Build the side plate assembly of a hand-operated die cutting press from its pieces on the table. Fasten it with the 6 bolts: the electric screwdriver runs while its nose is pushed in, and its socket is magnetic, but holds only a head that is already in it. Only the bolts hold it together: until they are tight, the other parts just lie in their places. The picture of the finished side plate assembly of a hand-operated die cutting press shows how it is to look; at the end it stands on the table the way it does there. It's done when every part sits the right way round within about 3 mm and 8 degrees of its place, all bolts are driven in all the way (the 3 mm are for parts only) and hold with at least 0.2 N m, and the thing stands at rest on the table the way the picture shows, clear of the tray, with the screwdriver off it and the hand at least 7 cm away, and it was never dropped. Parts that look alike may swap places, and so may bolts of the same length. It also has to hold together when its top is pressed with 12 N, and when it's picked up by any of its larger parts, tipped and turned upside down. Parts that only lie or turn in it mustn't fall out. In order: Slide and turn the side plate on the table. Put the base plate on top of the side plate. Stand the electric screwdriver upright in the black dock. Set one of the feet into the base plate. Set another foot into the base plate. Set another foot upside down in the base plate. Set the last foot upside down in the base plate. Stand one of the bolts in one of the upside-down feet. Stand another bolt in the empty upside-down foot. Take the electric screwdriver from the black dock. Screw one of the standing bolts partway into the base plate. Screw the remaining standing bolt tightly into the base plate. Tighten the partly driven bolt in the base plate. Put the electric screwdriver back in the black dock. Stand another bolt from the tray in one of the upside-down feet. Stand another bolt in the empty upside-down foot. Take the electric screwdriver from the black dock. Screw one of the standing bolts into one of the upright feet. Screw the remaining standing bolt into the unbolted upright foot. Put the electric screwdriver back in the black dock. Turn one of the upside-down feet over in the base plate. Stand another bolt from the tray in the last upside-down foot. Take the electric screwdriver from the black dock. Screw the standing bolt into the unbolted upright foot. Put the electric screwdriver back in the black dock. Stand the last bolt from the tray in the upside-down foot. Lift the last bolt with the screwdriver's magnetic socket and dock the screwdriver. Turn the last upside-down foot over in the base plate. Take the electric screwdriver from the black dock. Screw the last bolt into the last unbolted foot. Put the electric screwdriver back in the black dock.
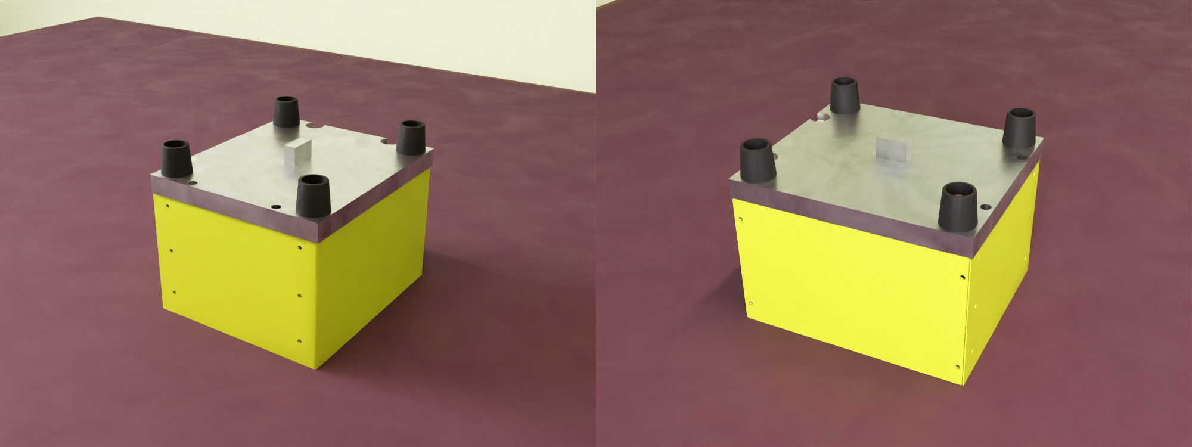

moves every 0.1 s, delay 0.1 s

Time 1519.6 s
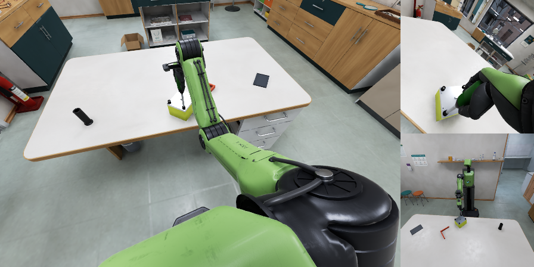C556 R479610390501600501461499592028t516522624i524566625m507565625r490543556e513605315 E478556

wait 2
Rt502533489
R500499499
R500500500
R500501500
R501501500
hold
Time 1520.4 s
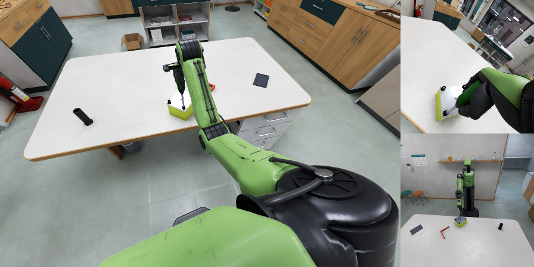C556 R479611390501600501461499592028t516522625i524566625m507565625r490543556e513605315 E478556

hold
hold
hold
Rt501533489
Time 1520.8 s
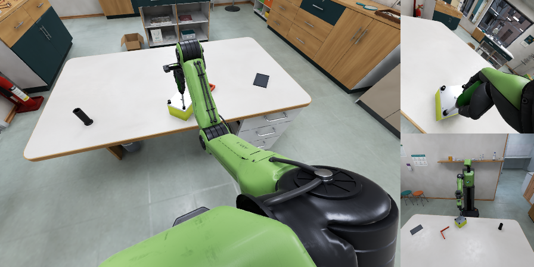C556 R479611390501600501461499592028t516522625i524566625m507565625r490543556e513606315 E478556

hold
R501499499500500500500
Rm499485493
R500498500t503533489
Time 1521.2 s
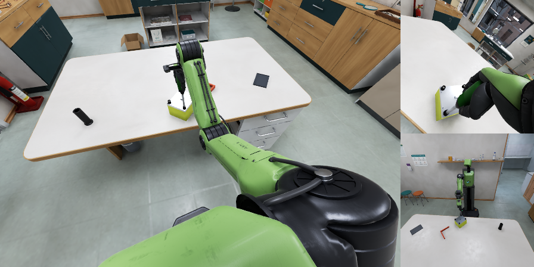C556 R479611390501600501462499592028t515522625i524566625m507565625r490543556e513606315 E478556

R500498500
hold
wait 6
Rt504533489
R499499499
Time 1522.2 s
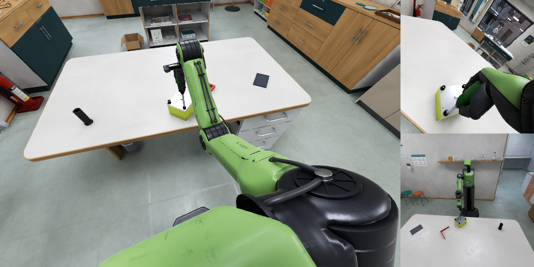C556 R479611390501600501462499592028t515522625i524566625m507565625r490543556e513606315 E478556

R498499499
hold
R499498499
hold
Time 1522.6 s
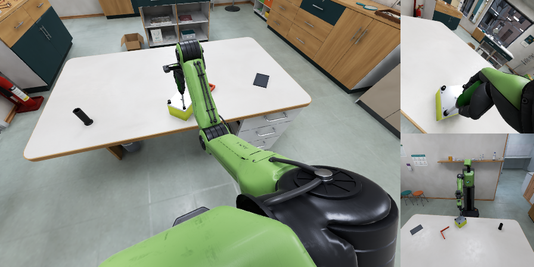C556 R479611390501600501461499592028t516522625i524566625m507565625r490543556e513606315 E478556

R500499499
R500500499
R499500500
R499500500
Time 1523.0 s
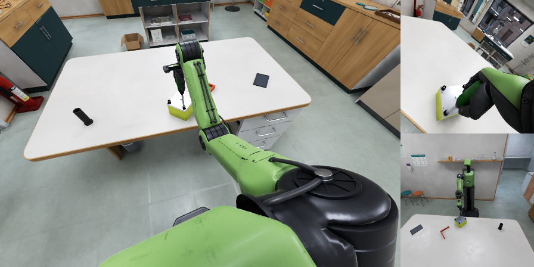C556 R479611390501600501461499592028t516522625i524566625m507565625r490543556e513606314 E478556

R500501499
R500501499
hold
hold
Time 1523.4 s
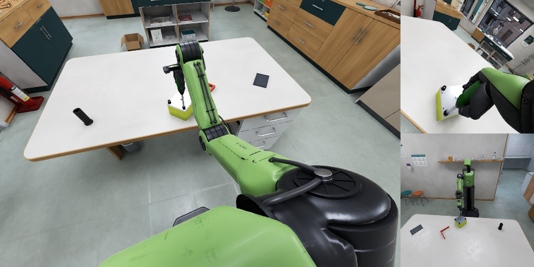C556 R478612390501600502461499592028t516522625i524566625m507565625r490543556e513606315 E478556

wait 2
R500501499
R500503499
R500505499
R500505499
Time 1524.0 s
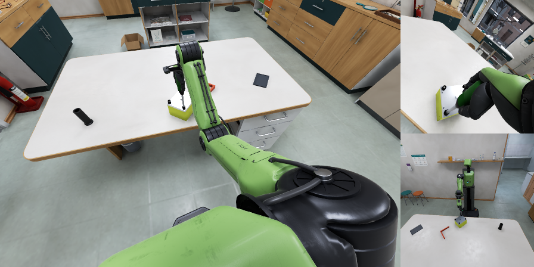C556 R478612390501600502461499592028t516522625i524565625m507565625r490543556e513606314 E478556

R500505500
R500505500
hold
R500504501
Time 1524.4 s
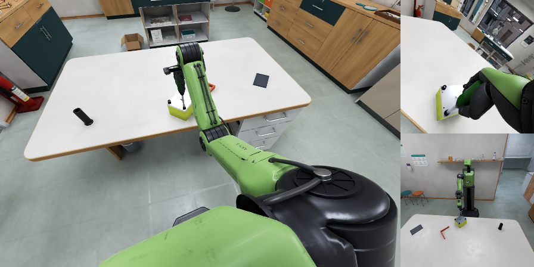C556 R479612390501600502461499592028t516522625i524565625m507565625r490543556e513607314 E478556

hold
R499504501
hold
R499504500
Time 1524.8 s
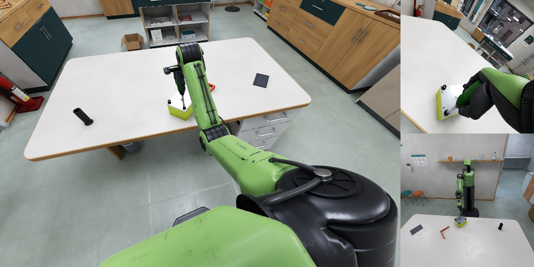C556 R479612390501600502461499592028t516522625i524565625m507565625r490543556e513607314 E478556

R499504499
hold
R500504499
R501504500
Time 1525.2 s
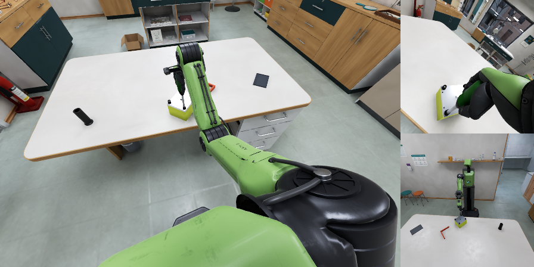C556 R478613390501600502461499592028t516522625i524565625m507565625r490543556e513607314 E478556

hold
hold
hold
R500504501
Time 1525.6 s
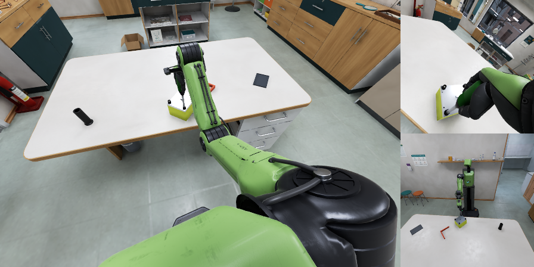C556 R479613390501600502461499592028t516522625i524565625m507565625r490543556e513607314 E478556

hold
R499503501i497484495
R499503500
hold
